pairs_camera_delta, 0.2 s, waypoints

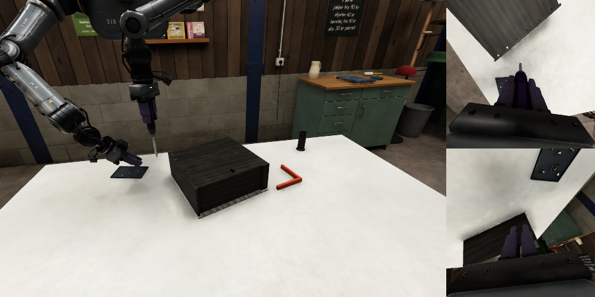R -349 54 886, 57 47 68, -36 -60 72, 11. L -261 -109 772, 2 89 46, -32 44 -84, 27. Base. Camera 581, -2 -89 -46

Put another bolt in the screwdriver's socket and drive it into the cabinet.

R: position x=-16 y=+0 z=+23 rotation rx=+6.9 ry=-0.3 rz=+13.3 grip=+9 | L: position x=+33 y=-1 z=+0 rotation rx=-0.1 ry=+0.0 rz=-0.1 grip=-27
